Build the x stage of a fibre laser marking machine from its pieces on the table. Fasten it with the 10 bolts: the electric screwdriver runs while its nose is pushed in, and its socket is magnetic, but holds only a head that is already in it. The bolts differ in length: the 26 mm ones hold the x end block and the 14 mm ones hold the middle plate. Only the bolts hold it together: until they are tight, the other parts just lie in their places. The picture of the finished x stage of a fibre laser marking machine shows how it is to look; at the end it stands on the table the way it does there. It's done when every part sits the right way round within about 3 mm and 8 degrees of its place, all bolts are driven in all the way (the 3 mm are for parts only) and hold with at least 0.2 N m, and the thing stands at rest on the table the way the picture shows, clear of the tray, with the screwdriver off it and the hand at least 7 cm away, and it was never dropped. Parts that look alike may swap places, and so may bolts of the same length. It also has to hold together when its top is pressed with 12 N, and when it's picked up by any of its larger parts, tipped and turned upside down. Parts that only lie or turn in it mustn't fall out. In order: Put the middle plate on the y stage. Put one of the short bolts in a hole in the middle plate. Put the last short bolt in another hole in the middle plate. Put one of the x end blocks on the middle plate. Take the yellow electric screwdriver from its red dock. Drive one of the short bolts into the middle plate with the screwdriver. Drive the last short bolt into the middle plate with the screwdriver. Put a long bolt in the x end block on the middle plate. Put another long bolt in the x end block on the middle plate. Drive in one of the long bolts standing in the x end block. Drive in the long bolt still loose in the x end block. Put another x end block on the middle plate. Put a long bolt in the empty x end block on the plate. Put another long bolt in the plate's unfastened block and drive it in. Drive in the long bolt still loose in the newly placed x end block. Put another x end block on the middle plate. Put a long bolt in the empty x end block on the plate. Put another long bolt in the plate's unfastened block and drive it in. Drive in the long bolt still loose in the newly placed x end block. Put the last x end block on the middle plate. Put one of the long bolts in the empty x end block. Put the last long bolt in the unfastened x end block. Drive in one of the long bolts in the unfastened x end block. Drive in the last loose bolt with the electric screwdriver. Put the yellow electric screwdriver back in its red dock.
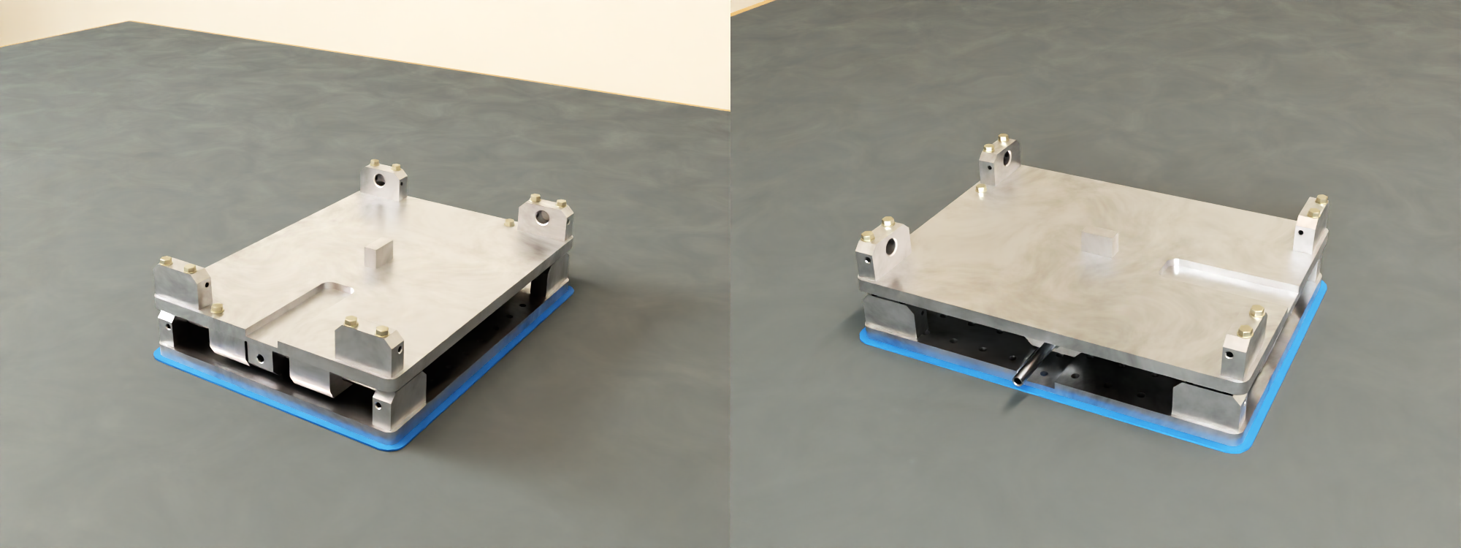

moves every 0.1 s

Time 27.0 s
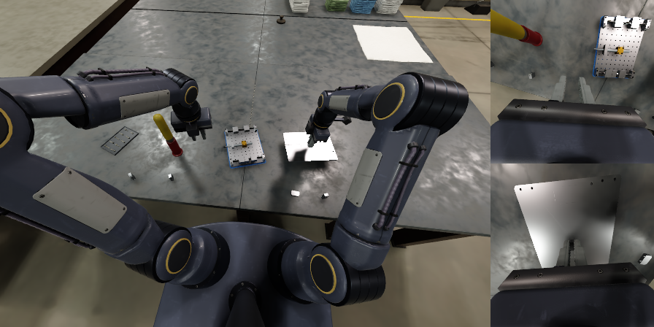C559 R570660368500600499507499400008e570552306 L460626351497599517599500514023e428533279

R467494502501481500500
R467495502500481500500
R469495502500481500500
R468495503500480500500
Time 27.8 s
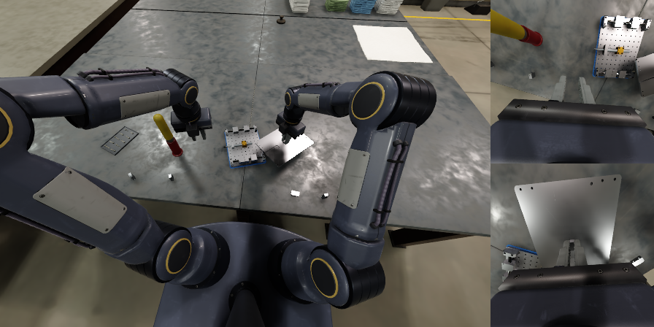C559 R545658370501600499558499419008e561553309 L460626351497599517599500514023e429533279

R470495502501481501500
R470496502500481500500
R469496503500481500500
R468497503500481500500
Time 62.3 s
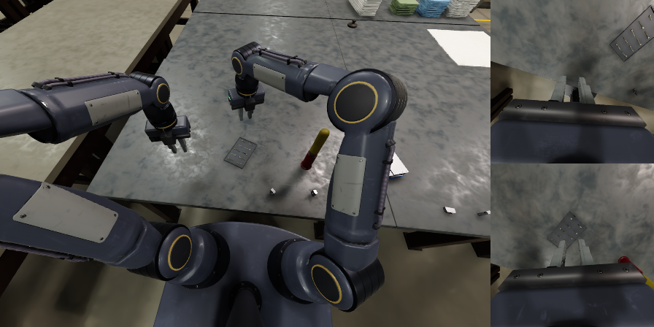C559 R501626375496599511595500530024e550551307 L446625337500600500599500514023e425532270

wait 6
R501500498
R502506496503497501500
R503512493506493502500
R504515491509489504500
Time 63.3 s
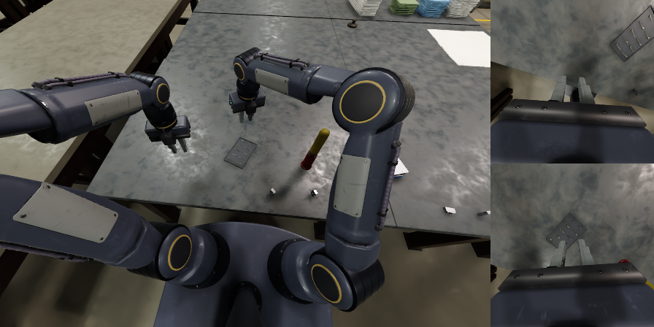C559 R501628373495599514594500535024e552549306 L446625337500600500599500514023e425532270

R503516492511487505500
R503518494512486506500
R503518494511485507500
R504518494511485507500
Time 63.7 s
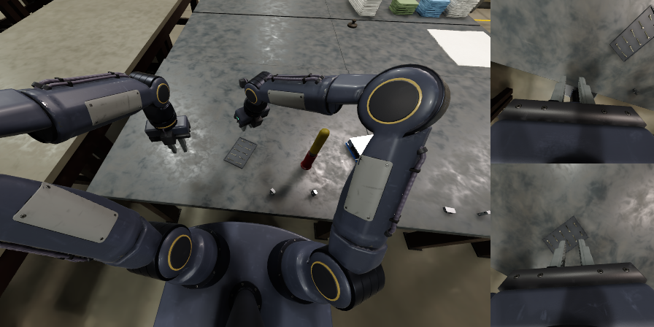C559 R502636371482594528585500553024e560547302 L446625337500600500599500514023e425532270

R503518494510486507500
R502518494510486508500
R502519495509486509500
R502518496507489507500
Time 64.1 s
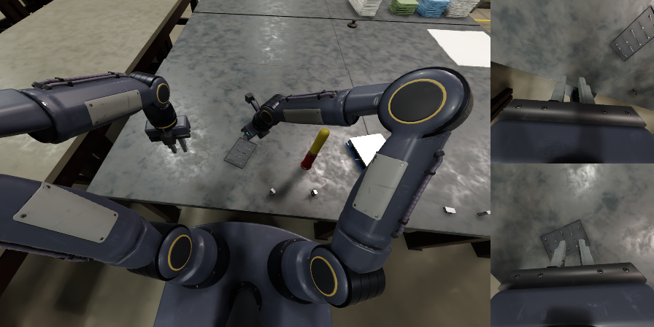C559 R503644369465587536572500569024e569548302 L446625337500600500599500514023e425532270

R502516497505492505500
R501508497503495503500
hold
hold
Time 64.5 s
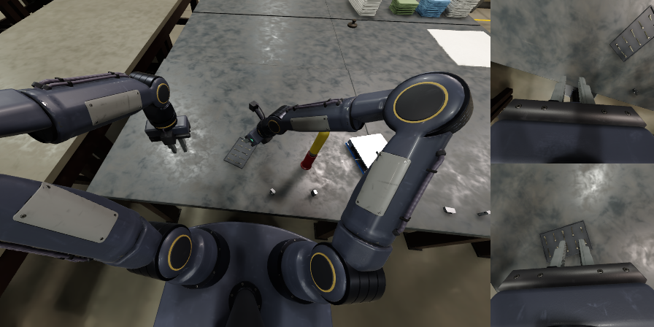C559 R504649368458583537566500575024e573552304 L446625337500600500599500514023e425532270

hold
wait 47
R500500500501500500488
R502505505502499501500
R504511512503497502500
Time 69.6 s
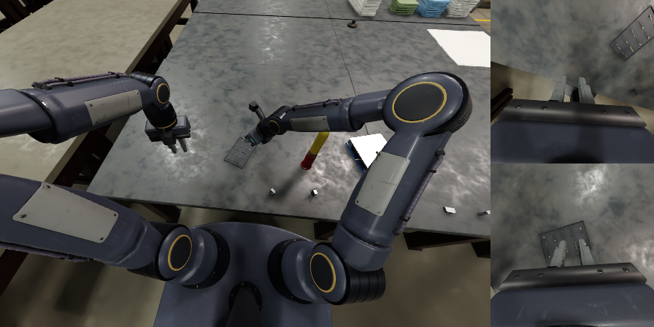C559 R504649369458583538566499575020e573552305 L446625337500600500599500514023e425532270

R506519517505496503500
R507526519507495503500
R505529514508494504500
R504528508507494504500
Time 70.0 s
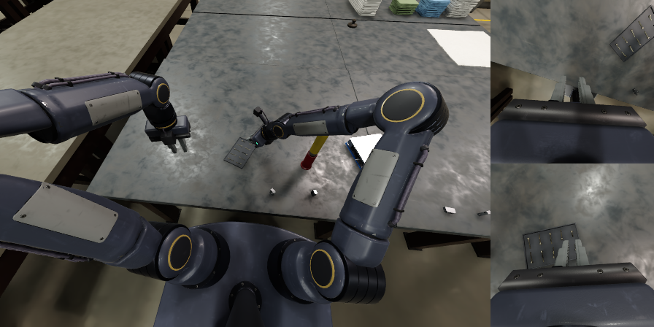C559 R506660376451577541560496580012e578563312 L446625337500600500599500514023e425532270

R503520502507495504500
R502513500507496504500
R501508499505497503500
R501503499
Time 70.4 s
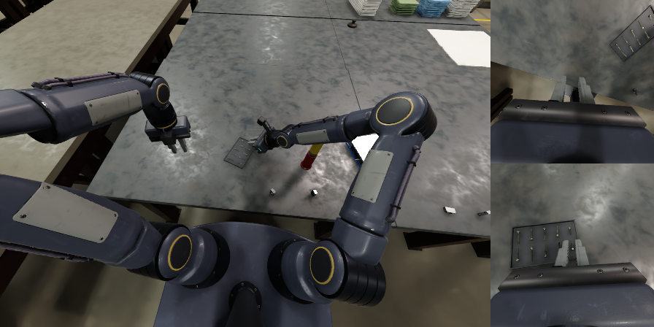C559 R507667377445570544555491583012e583570316 L446625337500600500599500514023e425532269

R500501498
hold
hold
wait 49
R501500500
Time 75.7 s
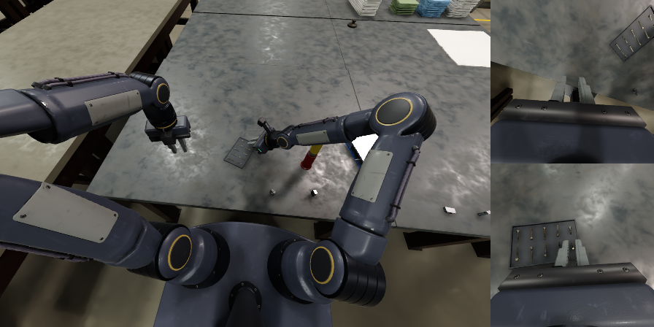C559 R507667377444570544555491583012e583570316 L446625337500600500599500514023e425532270

R501503500
R501505499
R500505499
R500503499
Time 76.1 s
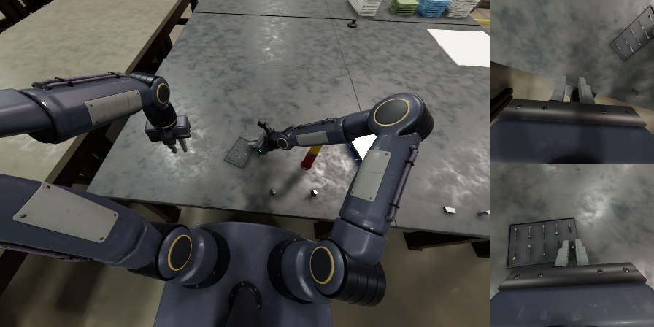C559 R507669377444570544555491583012e582572317 L446625337500600500599500514023e425532270

hold
R500500499
R500500499500500500488
hold
hold
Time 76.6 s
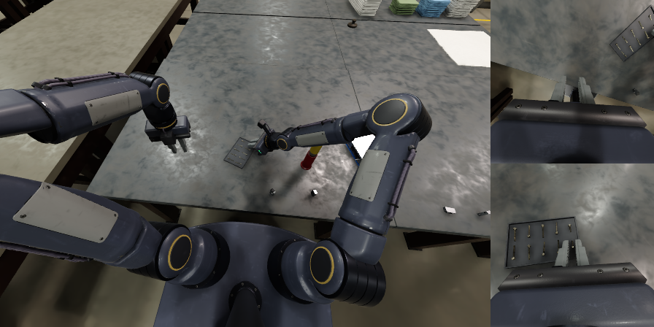C559 R507670377444570544555491583008e582572317 L446625337500600500599500514023e425532270

hold
R500500499
hold
hold
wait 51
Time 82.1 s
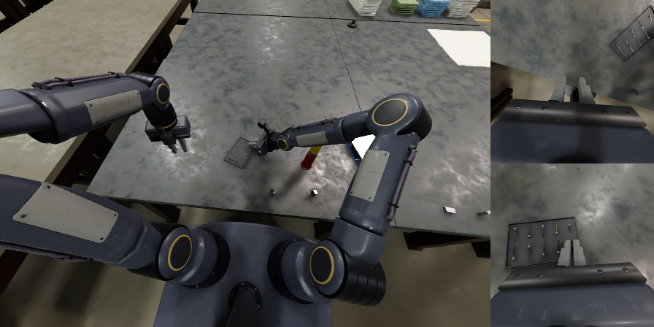C559 R507669377444570544555491583005e582572317 L446625337500600500599500514023e425532270

R501494502499503499500
R502488505498507498500
R507487512497513496500
R513491517496516495500
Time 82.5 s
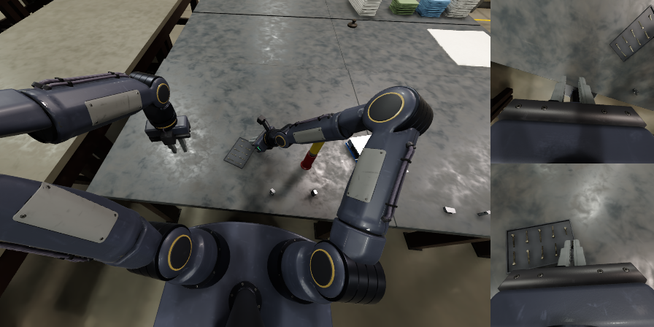C559 R509666380451573547563492577005e574565315 L446625337500600500599500514023e425532270

R517492519496518495500
R521493516496519496500
R524493513495518496500
R526494509494518496500
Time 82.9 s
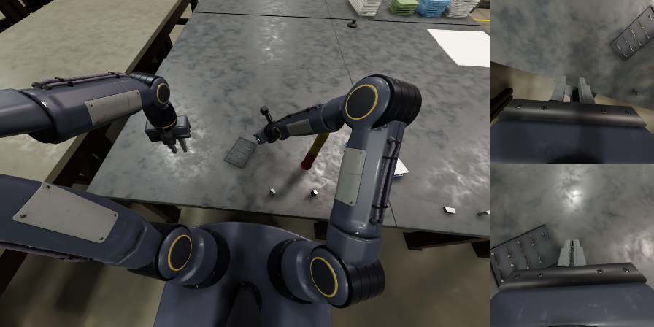C559 R517664387469579553580492559005e561557312 L446625337500600500599500514023e425532270

R527495507494519497500
R526495504495518497500
R527495503494518497500
R527495502494519498500
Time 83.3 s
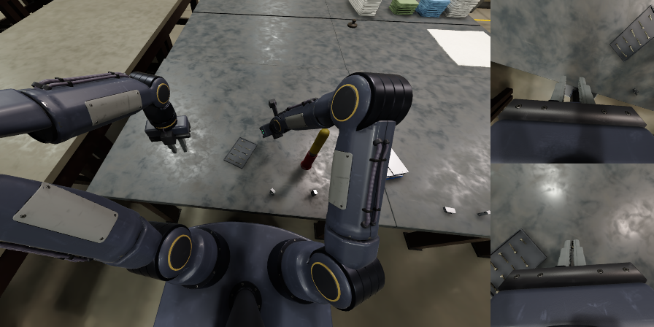C559 R528662389487585551593493536005e552553310 L446625337500600500599500514023e425532270

R527496501494518498500
R527496500494518499500
R528496498493518499500
R528496498493518499500
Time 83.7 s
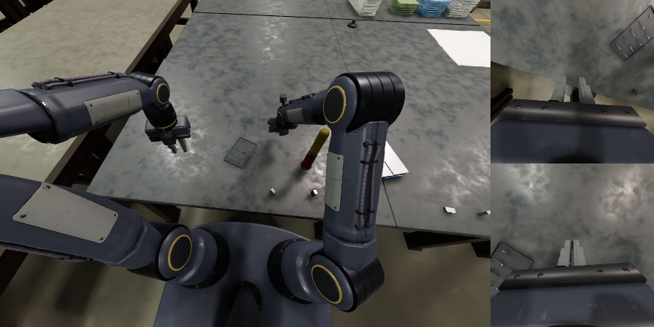C559 R540660389501589545599494510005e548552308 L446625337500600500599500514023e425532270

R527497497494518500500
R527498496494518501500
R527497496494518501500
R528497496493519501500
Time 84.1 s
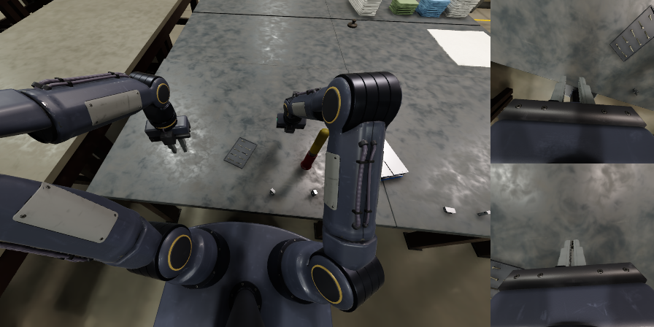C559 R551659388511593535599494485005e548553309 L446625337500600500599500514023e425532270

R528497495493519502500
R527497495494518502500
R528497494495518502500
R527498492494518503500
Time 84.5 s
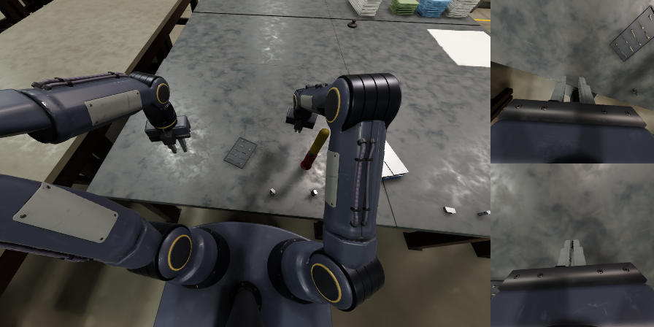C559 R563658386516596522591494459005e550554311 L446625337500600500599500514023e425532269

R527498492495518504500
R527497493495518504500
R528497493495518504500
R527498492495518504500
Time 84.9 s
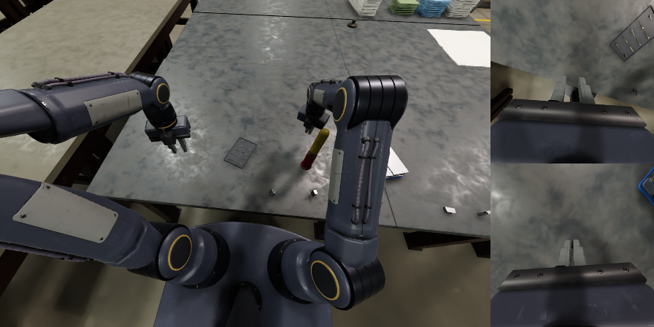C559 R574657383515598510577495437005e555556312 L446625337500600500599500514023e425532269

R527498492496519505500
R525498492496518505500
R526498491496518505500
R526499490497518506500
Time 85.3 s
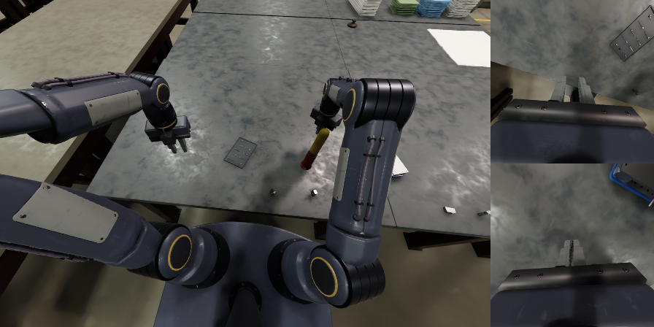C559 R585657380509600501558495418005e562559314 L446625337500600500599500514023e425532269

R526499490497518506500
R525498489497518506500
R525498489498518506500
R525497488499519506500
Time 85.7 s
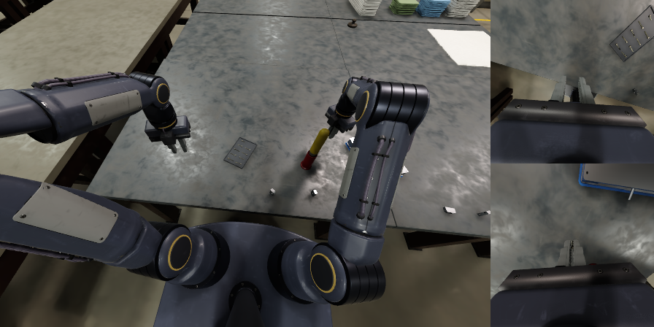C559 R596656376499600496534496406005e569561314 L446625337500600500599500514023e425532269

R525498487499518506500
R525499487499518506500
R524499487499518507500
R523499486500519507500
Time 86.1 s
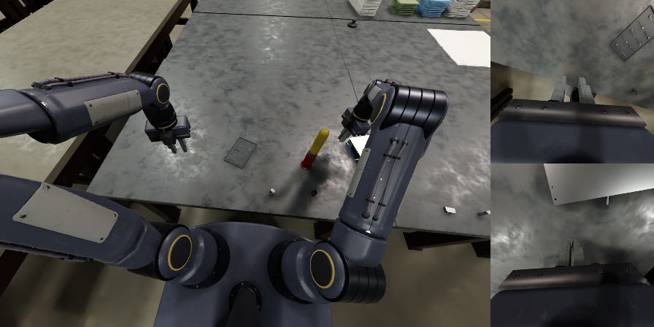C559 R606656371489599496508497400005e578562312 L446625337500600500599500514023e425532269

R522499486500518506500
R523499485501518506500
R524499485501518507500
R524499485502518507500
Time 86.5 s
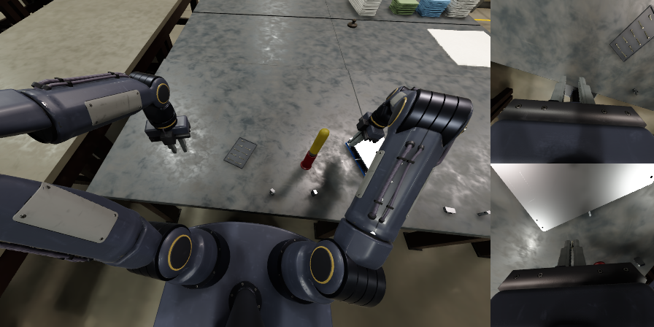C559 R616656365479598501481497402005e586562309 L446625337500600500599500514023e424532269

R523500485502518506500
R522499483502519506500
R522499483503519506500
R522499482503519505500
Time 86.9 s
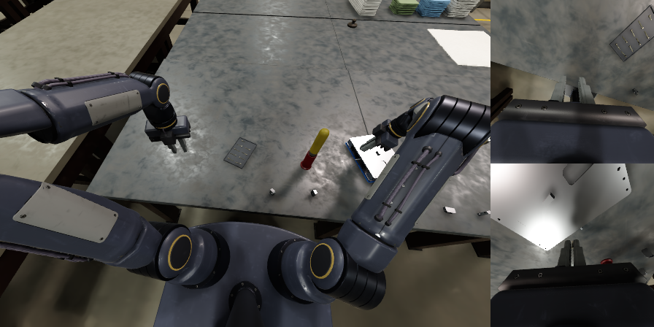C559 R624656359472596510459497409005e593562303 L446625337500600500599500514023e424532270

R520500481503518505500
R519500480504518505500
R519500479505518505500
R518500479505518505500
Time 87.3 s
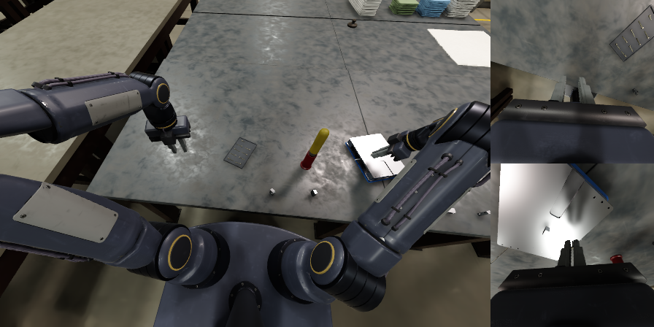C559 R633656351469592523436498423005e598560297 L446625337500600500599500514023e424532270

R516501478505519504500
R514501477505519504500
R510501475505518504500
R508500474505518503500
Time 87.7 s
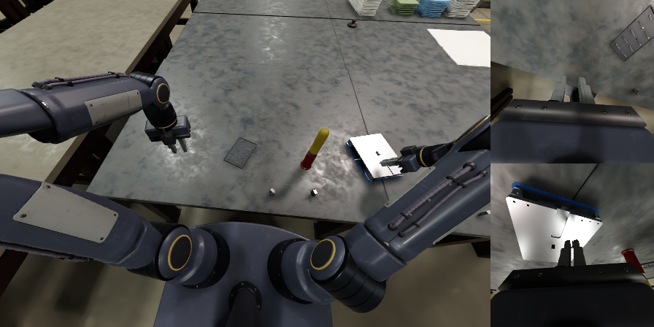C559 R640657340472588539416498446005e602556289 L446625337500600500599500514023e424532270

R503501474506518503500
R499502475506518503500
R498504483506518502500
R498505491505517502500
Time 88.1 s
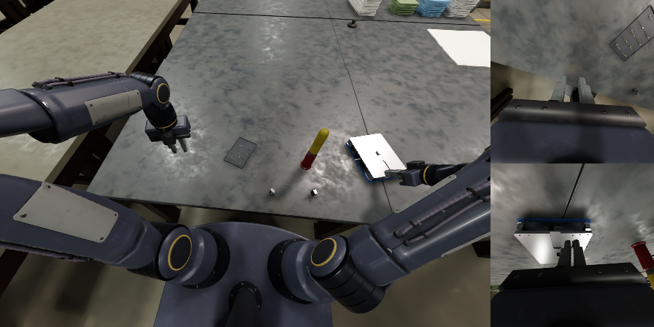C559 R640658331482583553405498470005e603552280 L446625337500600500599500514023e424532270

R498505496503512501500
R499502499502504500500
hold
hold
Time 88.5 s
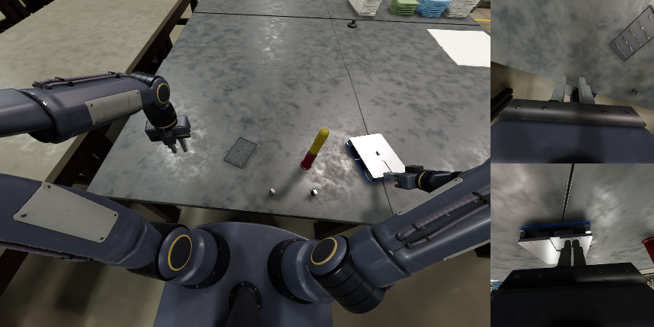C559 R640660331487581557402498480005e603551278 L446625337500600500599500514023e424532270

R499500500
hold
hold
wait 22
R499500498
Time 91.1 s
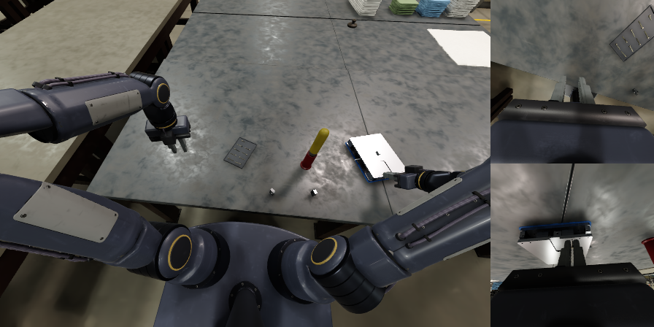C559 R640660331487581557402498480005e603551278 L446625337500600500599500514023e424532270

R499501497
R499501498
R498501499
hold
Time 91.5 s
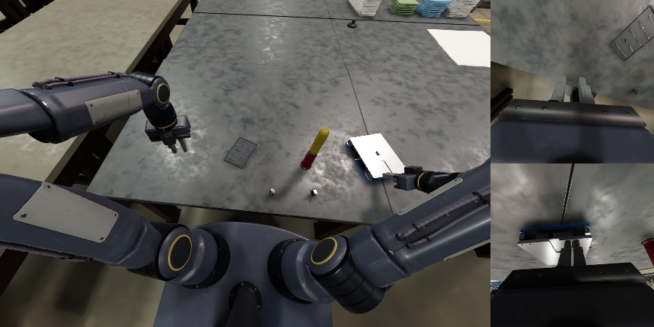C559 R640661330487581558402498480005e604551278 L446625337500600500599500514023e424532270

R500499499
R500499499
hold
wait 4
R499499500
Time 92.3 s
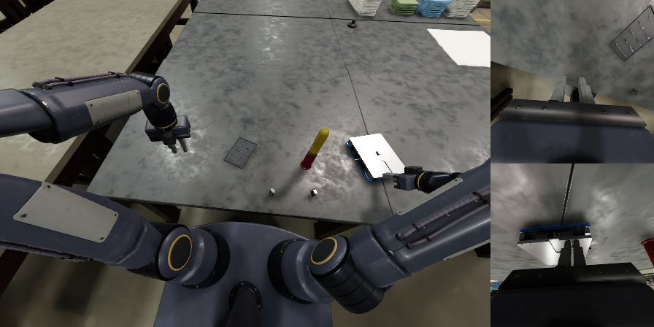C559 R640661330487581557402498480005e604551278 L446625337500600500599500514023e424532270

R499498500
hold
R500498499
R500498499
hold
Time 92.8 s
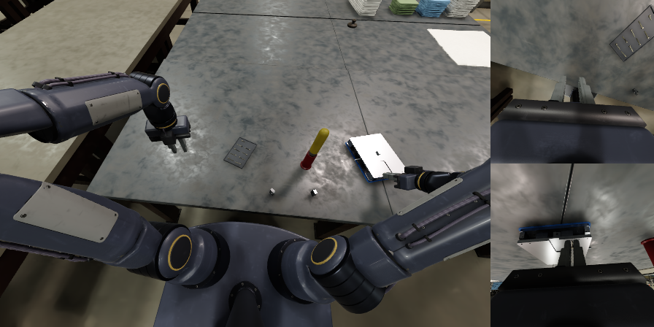C559 R640660330487581557402498480005e603551278 L446625337500600500599500514023e424532270

hold
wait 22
R499500500
R499501500
hold
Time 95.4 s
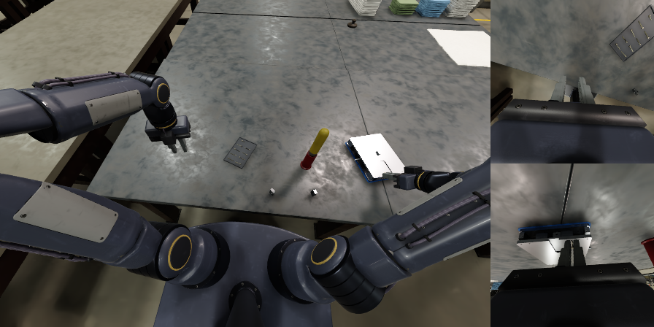C559 R640661330486581557402498480005e603551278 L446625337500600500599500514023e424532270

R500501499
hold
R499499499
hold
hold
R500499499
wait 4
R500498499
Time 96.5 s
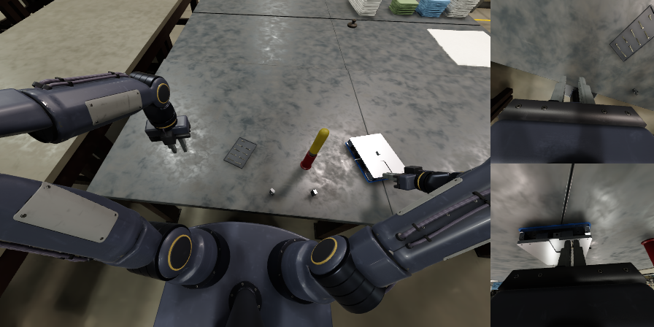C559 R640661330487581557402498480005e604551278 L446625337500600500599500514023e424532270

hold
R500498498
hold
R500500499
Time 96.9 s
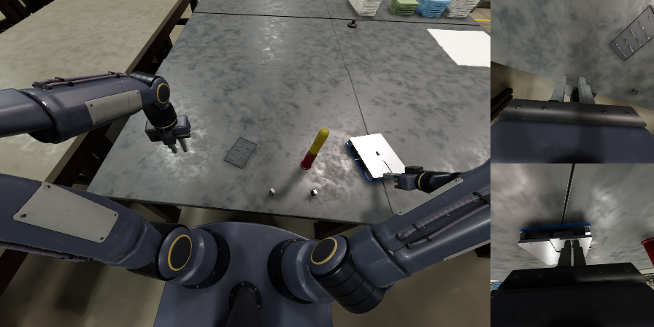C559 R640660330487581557402498480005e603551278 L446625337500600500599500514023e424532270

hold
hold
R499500499
R499501499
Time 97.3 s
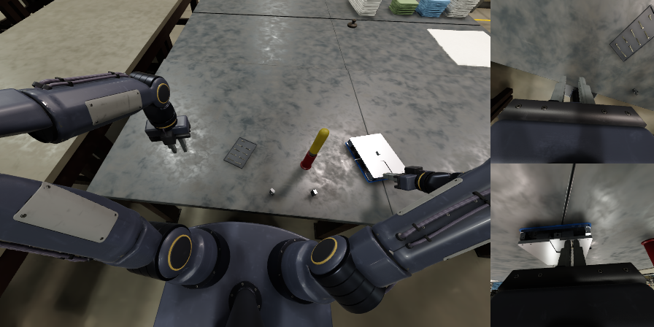C559 R640661330487581558402498480005e604552278 L446625337500600500599500514023e424532270

hold
R500499499
hold
hold
hold
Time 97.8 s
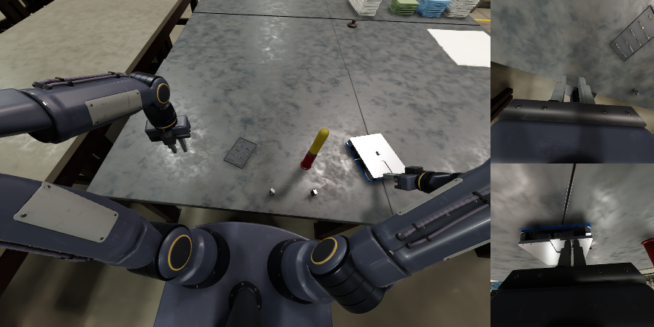C559 R640661330487581557402498480005e604552278 L446625337500600500599500514023e424532270

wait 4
R499498499
hold
R498498499
hold
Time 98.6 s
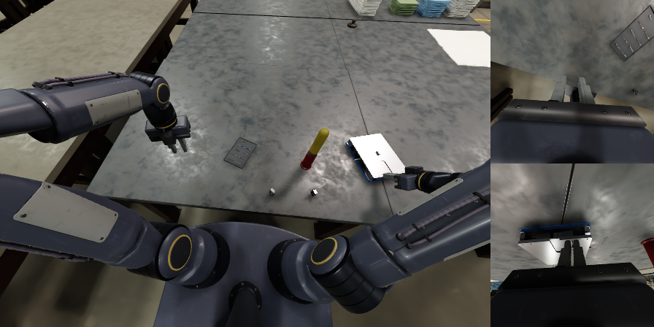C559 R640660330487581557402498480005e603551278 L446625337500600500599500514023e424532270

R499500500
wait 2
R500500499
hold
R499501499
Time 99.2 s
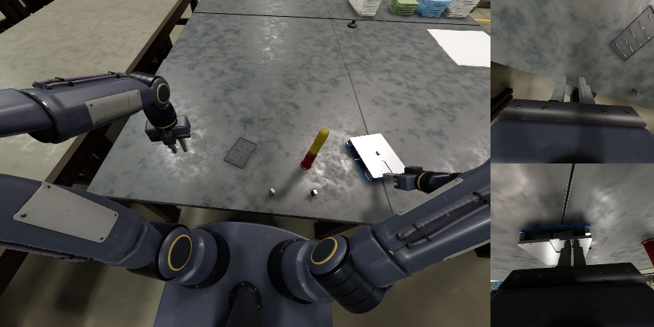C559 R640661330486581558402498480005e604551278 L446625337500600500599500514023e424532270

hold
R500499499
hold
hold
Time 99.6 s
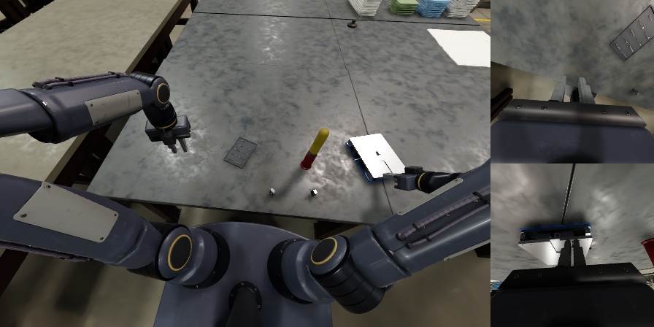C559 R640661330487581557402498480005e604551278 L446625337500600500599500514023e424532270

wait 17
R499499499
hold
R499498499
R499498500
R498499500
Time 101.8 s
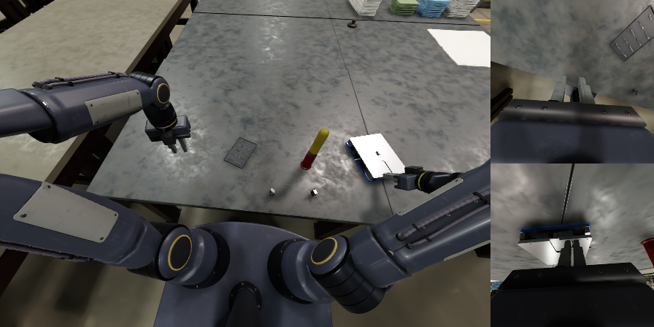C559 R640660330487581557402498480005e604551278 L446625337500600500599500514023e424532270

R499500500
R499500499
R500500499
R499501499
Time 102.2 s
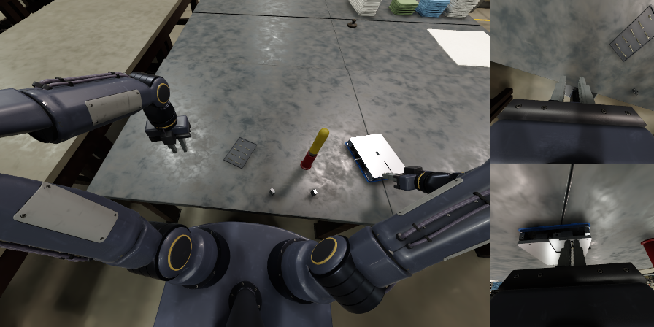C559 R640661330486581558402498480005e604551278 L446625337500600500599500514023e424532270

hold
R499499499
hold
hold
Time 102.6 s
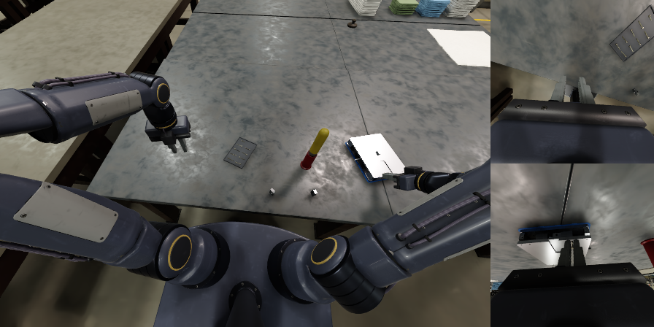C559 R640661330487581557402498480005e604551278 L446625337500600500599500514023e424532270

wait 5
R500498499
hold
R501498500
R500499500
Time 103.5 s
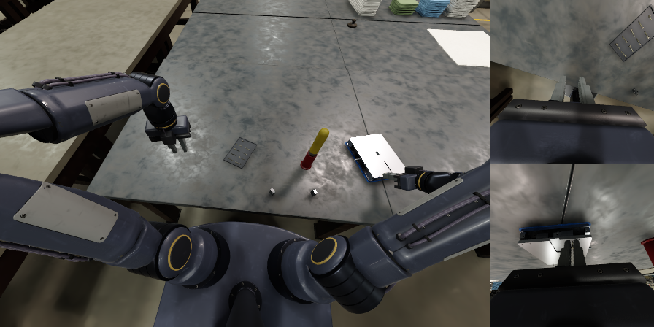C559 R640660330487581557402498480005e603551278 L446625337500600500599500514023e424532270

hold
R499500499
hold
R500500499
R499501499
R499501499
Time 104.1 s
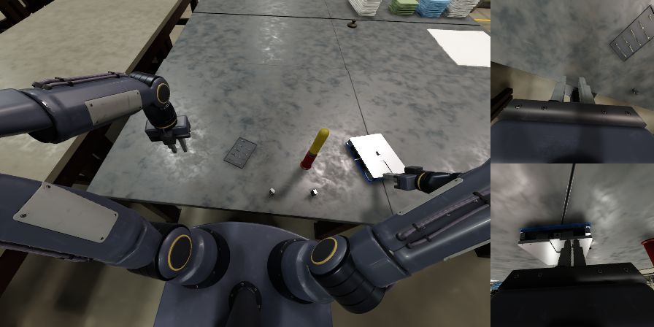C559 R640661330487581558402498480005e604552278 L446625337500600500599500514023e424532270

R499499499
hold
hold
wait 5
R499497500
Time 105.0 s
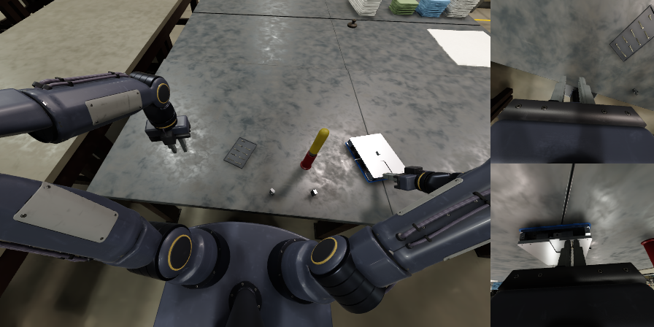C559 R640661330487581557402498480005e604551278 L446625337500600500599500514023e424532270

hold
R500498500
hold
R500500499
